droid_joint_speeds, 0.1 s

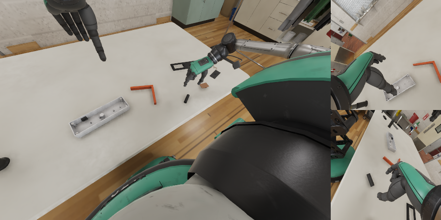R joints 79 99 -91 100 134 -64 -90, 364 -427 97, 2 7 -100, 30 95 7, 45, tips 15 5 124, 15 88 126, 6 43 74, -10 40 66, -22 39 60. L joints 86 5 -58 97 40 -113 67, 491 -75 318, 0 0 -100, -100 0 0, 96, tips 15 12 123, 21 -106 124, 4 -106 125, -13 -107 122, -28 -104 102. Torso joints 232. Base. Head -35 52. Camera 119 -44 507, 39 -35 -85, -57 -82 8

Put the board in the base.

[0.00, -0.01, -0.01, -0.03, 0.02, -0.01, -0.03, 0.53, 0.000, 0.000, 0.000, 0.000, 0.000, 0.000, 0.000, 0.000, 0.000, 0.000, 0.000, 0.000, 0.000, 0.000, 0.000, 0.01, -0.02, -0.01, -0.03, -0.01, 0.00, 0.00, 0.00, 0.000, 0.000, 0.000, 0.000, 0.000, 0.000, 0.000, 0.000, 0.000, 0.000, 0.000, 0.000, 0.000, 0.000, 0.000, 0.000, 0.001, -0.222, 0.01, 0.00, 0.00]
